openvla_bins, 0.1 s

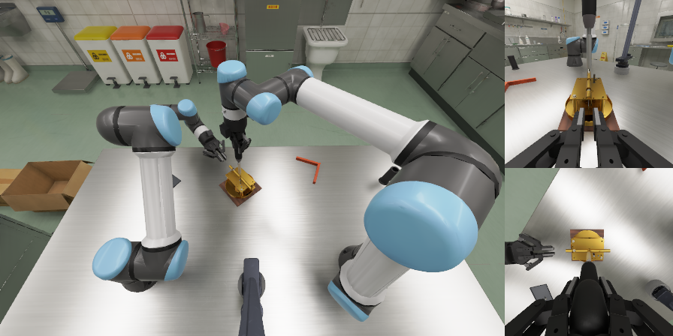R -55 -84 737, 0 59 81, 64 62 -45, 35. L -152 -56 971, 63 73 -28, -77 52 -38, 12. Camera 856, 0 -60 -80

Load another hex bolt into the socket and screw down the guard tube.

128 130 130 128 128 128 75 128 128 128 128 128 128 36
